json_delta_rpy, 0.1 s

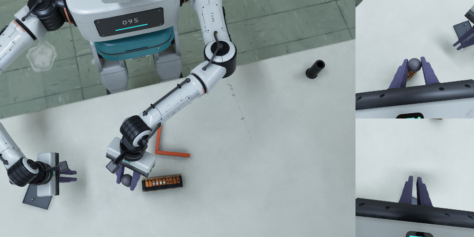R 512 -310 98, -2 23 -97, 99 -14 -6, 12. L 591 -115 230, 34 -28 -90, -63 -78 0, 35. Base. Camera 727 7 1278, -27 7 -96, 22 97 1

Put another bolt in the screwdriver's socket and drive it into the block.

{"right": {"position": {"x": -7.3, "y": -21.2, "z": -5.9}, "rotation": {"roll": -3.8, "pitch": 0.0, "yaw": -0.7}}, "left": {"grip": 0.20}}
